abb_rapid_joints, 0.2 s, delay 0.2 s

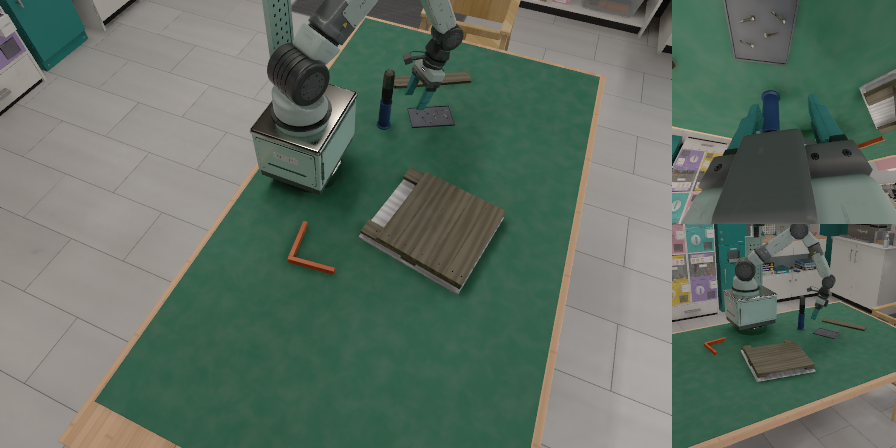R joints -63 48 -11 105 14 46 -5, 228 309 118, -20 -22 -95, 74 -67 0, 66. Camera 463 -848 1108, -23 51 -83, 91 41 0
MoveAbsJ [-63.3,47.8,-11.2,105.4,14.2,45.9,-5.0], vmax, fine, tool0;
g_MoveTo 66.0;

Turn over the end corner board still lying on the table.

MoveAbsJ [-68.9,54.1,-9.9,91.2,18.3,53.4,8.5], vmax, fine, tool0;
